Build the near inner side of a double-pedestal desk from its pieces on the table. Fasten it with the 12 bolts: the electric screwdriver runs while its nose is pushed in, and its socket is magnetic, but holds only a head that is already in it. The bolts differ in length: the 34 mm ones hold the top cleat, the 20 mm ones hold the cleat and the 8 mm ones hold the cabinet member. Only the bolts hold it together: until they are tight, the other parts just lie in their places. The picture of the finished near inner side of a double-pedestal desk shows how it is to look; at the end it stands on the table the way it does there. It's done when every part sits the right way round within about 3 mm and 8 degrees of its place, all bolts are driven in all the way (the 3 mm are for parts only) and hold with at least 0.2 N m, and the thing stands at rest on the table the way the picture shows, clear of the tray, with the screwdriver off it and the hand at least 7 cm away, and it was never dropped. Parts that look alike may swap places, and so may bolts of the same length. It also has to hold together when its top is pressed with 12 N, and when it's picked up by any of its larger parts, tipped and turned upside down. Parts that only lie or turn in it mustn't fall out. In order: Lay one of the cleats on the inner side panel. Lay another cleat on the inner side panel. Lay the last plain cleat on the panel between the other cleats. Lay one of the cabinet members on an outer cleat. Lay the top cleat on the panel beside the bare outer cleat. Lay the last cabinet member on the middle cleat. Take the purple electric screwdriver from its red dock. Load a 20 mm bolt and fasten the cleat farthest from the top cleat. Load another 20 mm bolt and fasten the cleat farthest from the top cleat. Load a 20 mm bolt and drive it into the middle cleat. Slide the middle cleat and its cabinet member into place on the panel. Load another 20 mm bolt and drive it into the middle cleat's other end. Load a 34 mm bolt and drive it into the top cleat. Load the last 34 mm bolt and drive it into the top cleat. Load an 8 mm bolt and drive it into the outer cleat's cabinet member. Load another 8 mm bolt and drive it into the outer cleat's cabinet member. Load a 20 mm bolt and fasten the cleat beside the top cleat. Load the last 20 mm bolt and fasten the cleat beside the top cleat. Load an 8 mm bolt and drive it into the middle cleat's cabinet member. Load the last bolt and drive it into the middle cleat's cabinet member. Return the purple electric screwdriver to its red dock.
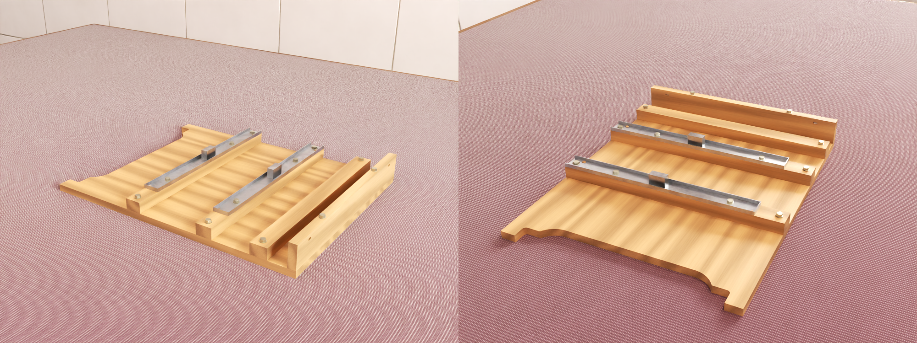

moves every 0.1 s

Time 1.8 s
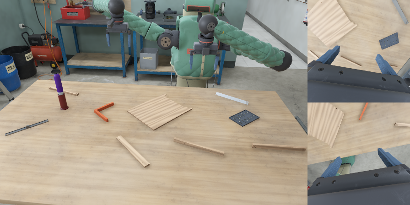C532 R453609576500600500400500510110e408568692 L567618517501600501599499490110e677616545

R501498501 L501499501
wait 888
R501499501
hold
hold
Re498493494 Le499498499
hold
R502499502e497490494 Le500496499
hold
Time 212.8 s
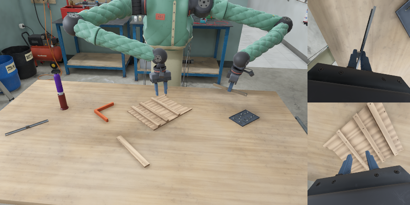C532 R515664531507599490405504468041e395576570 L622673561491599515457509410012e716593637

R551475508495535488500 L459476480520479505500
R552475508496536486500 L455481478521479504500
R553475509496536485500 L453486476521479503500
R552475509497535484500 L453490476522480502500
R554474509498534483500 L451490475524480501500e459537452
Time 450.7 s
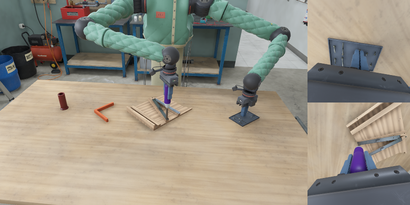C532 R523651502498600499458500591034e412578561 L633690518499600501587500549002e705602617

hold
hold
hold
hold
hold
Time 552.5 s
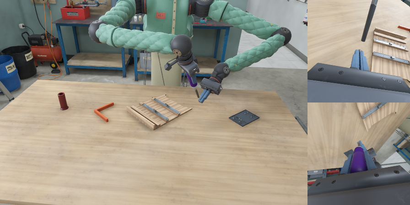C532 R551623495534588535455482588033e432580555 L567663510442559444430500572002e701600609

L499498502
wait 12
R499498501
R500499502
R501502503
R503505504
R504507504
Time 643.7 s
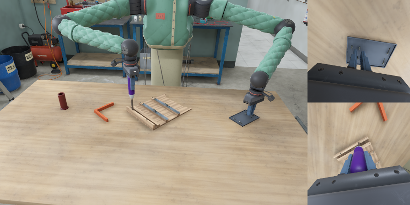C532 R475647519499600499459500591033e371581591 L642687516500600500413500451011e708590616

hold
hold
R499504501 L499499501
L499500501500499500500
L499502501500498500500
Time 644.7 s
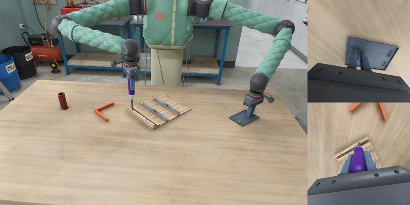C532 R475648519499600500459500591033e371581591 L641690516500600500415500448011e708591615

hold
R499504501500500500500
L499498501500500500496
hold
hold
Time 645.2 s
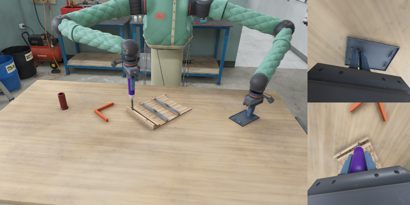C532 R475648519499600500459500591033e371581590 L641690516500600500415500448004e708592615

hold
hold
L500498500
L501498499
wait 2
L499499501
hold
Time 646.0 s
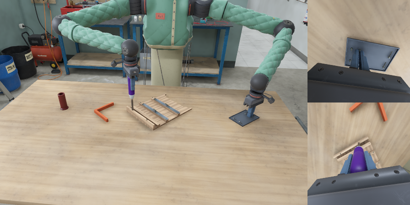C532 R475648519499600500459500591033e371581590 L642690515500600500415500448004e708592615

L499499501
L499499501500500500495
hold
hold
hold
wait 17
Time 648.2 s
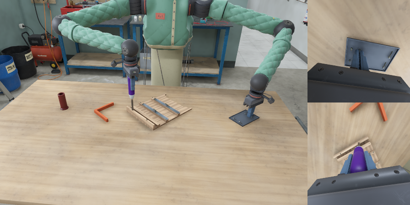C532 R475648519499600500459500591033e371581590 L642690515500600500415500448002e707592615

hold
hold
hold
hold
hold
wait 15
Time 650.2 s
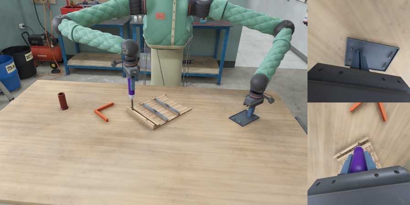C532 R475648519499600500459500591033e371581590 L642690515500600500415500448002e707592615

hold
hold
hold
hold
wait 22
R498503502 L499496501
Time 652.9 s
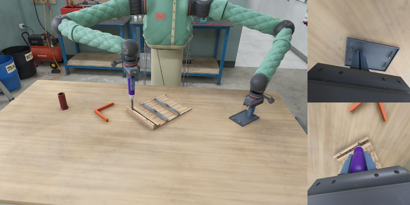C532 R475648519499600500459500591033e371581590 L642690515500600500415500448002e707592615

R499502502 L499493501
R499501501 L496486500498502501500
R500499499501500501500 L491480500497506502500
R501499496503500501500 L483473499495511504500
R503499493505500502500 L475469499492516505500
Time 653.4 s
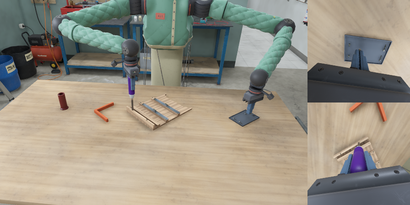C532 R475647519498600501459498591033e372580589 L639684515498600498412497453002e709589617

R505499490507500503500 L466469498489520507500
R506500487509500504500 L459472497487524507500
R507501485510500505500 L452477497485526507500
R507502485510500505500 L448483498484526507500e495504491
R507502485510500505500 L444488497483526506500
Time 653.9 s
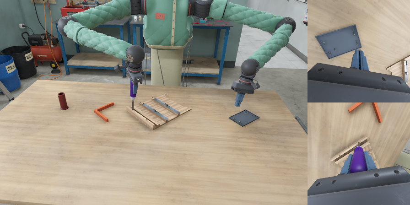C532 R478647512490597520460478589033e385580578 L619671513482596480402480494002e710588618

R506503485510500505500 L441491497481526505500
R506502487509500504500e533496477 L441493497480524504500
R506500488508500503500e532486478 L442493498479524503500e487515481
R506494489505500502500e529480481 L444491498478523501500
R505487489503500502500e526476484 L444489498478522501500
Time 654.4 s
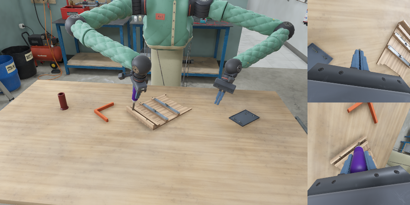C532 R481648504482590539463457582033e399574568 L587666511460582460414482549002e705593611

R509482491502500500500 L451491499480518500500
R516477491501500498500e522491488 L459490499483515500500
R525476492500501495500 L471490500487511500500e489509487
R534476493500502493500 L481493501491507500500
R545475494499502490500 L490494501
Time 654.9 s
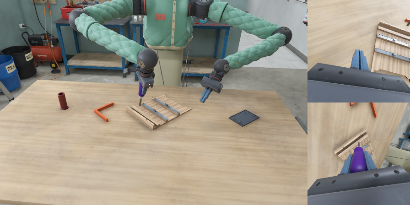C532 R490640500486590541462457582033e408566563 L569663510449570450429498570002e701599605

R551482497499502488500 L495500502499501500500
R555480496498503486500
R555481495498503486500
R555481496498503486500
R554481498499503487500
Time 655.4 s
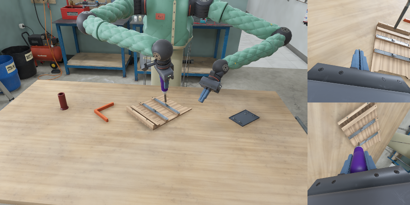C532 R518630496507592538457468585033e419570558 L567662510448569450430500572002e700599605

R554480498498503487500
R552482498498503487500
R545485499498502488500
R537490500498502491500
R525494500499501494500
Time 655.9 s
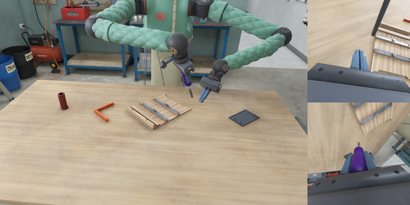C532 R546622495530589534455481588033e429574555 L567662510448569450430500571002e700599605

R515499502500501496500
R508501502
R503501502
hold
hold
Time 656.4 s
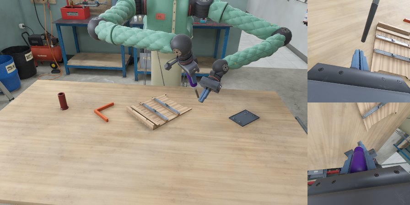C532 R551623495533588534456483588033e432576554 L567662510448569450430500571002e700599605

hold
R498498501500500499500
hold
hold
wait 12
R500499502
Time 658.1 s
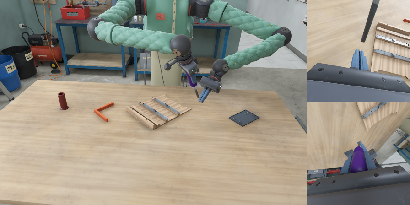C532 R551623495534588534455483588033e432576554 L567662510448569450430500571002e700599605

R502501503
R503504504
R504507505
R503507505e510505498
R503506505
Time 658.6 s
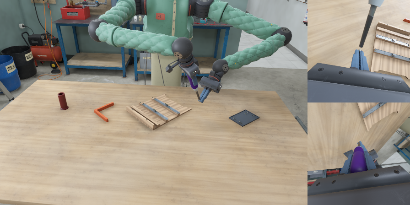C532 R553627496534588534455483588033e432578554 L567662510448569450430500571002e700599605

R502503504 L499498502
R501504504
R500502503
R501503503
R501503503
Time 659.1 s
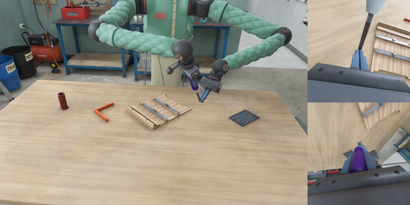C532 R554629497534588534455483588033e433578554 L567663510449570450430500571002e700599605

R501503504
R501503504
hold
L498495500
hold
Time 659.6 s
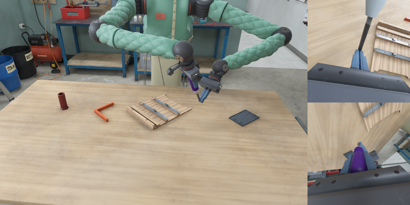C532 R554630498534588534455483588033e433579554 L567663511449570450430500571001e700599605

R500498502
R499497501
R499496501
R499496501
hold
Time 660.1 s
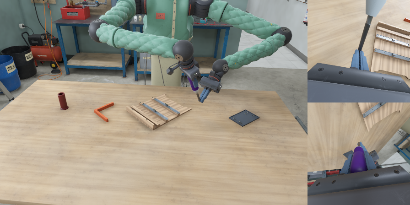C532 R554629497534588534455483588033e433578554 L567662510449570450430500571002e700599605

hold
hold
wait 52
L499499501499500500514
L499499501499500500509
R499497502 L499499501500500500500
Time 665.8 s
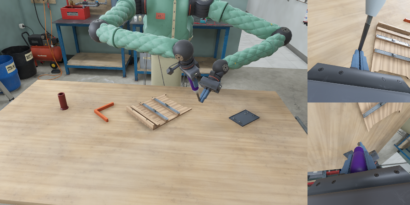C532 R554629497534588534455483588033e433578554 L567663510448569449430500571002e700599605

hold
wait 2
L499498502
hold
L501496503
L503493505
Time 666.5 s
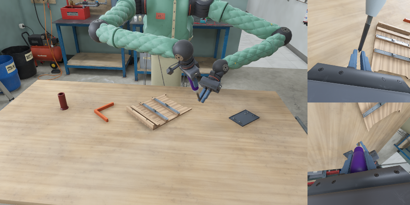C532 R554629497534588534455483588033e433578554 L568662510448569450430500571011e700599605

R498497502499500500500 L506490507501499501500
R496496503499500501500 L509489509503497502500
R492497508498500503500 L514489510507492504500
R487500514495500505500 L517491511512486507500
R481504522492500507500 L520496509517479510500
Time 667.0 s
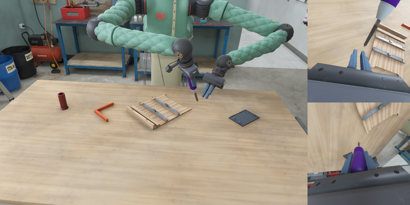C532 R551629500530591530456485589033e429576555 L574658515450571451423488562011e704595611

R475506530490500510500 L522502505522472513500
R471509536488500512500 L522505503525467515500
R469511540487500513500 L524506502527464515500
R470512539488500513500 L525507502527462515500
R473512535489500512500 L525506502527460514500
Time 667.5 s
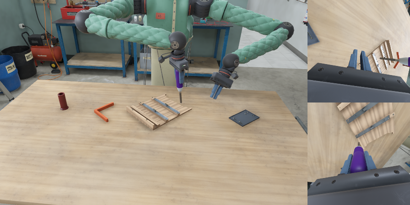C532 R537636518510599509458496591033e414567560 L586660516458580457412452496011e708594617

R479511526492500510500e494489503 L525506502525460513500
R484512520494500507500 L526506502525459513500e501501502
R490511512497500504500 L527506502524458512500
R495507506 L525503502522457510500
R498508503500500501500 L524507503522456510500
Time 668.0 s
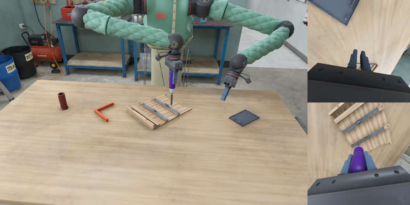C532 R530643527499600500459500591033e411563562 L600664517468589467458456421011e709593620

R499503501 L524504502520456509500
L525505502519456508500
R499499501 L526505503519454507500
L526505503518454506500e499501497
L525504503517454505500
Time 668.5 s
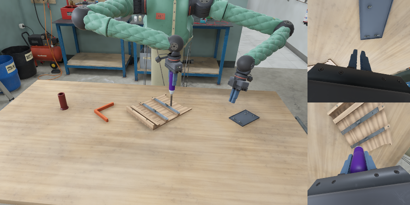C532 R530644527498600499459500591033e411564561 L614668517478595478538487408011e710593622

L525504502515454503500
L525505503515453503500
L525508503514452502500
L524508502512453501500
L522510502511452499500
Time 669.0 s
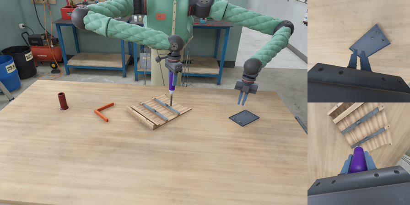C532 R530644527498600499459500591033e411564561 L627672518488599489594507468011e711594623

L521512503510451498500e494507491
L519514503509453498500
L518514502507457498500
L515516502506463497500
L511515502504473497500
